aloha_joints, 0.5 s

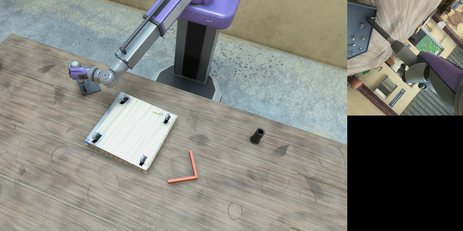R joints 19 70 194 -87 -73 12, 604 -424 154, -65 -76 -5, 76 -63 -18, 0, tips 35 64 103, 19 32 74, 6 29 74, -8 26 69, -20 27 71. Torso joints 690. Base. Camera 1275 283 1107, -51 -14 -85, -35 94 5
[0.328, 1.221, 0.194, -1.522, -1.270, 0.207, 0.00, 0.035, 0.064, 0.103, 0.019, 0.032, 0.074, 0.006, 0.029, 0.074, -0.008, 0.026, 0.069, -0.020, 0.027, 0.071, 0.690, 0.000, 0.000, 0.000]

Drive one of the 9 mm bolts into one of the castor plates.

[0.331, 1.233, 0.195, -1.516, -1.266, 0.198, 0.00, 0.033, 0.067, 0.101, 0.019, 0.032, 0.073, 0.005, 0.029, 0.074, -0.009, 0.029, 0.052, -0.018, 0.026, 0.048, 0.690, 0.000, 0.000, 0.000]
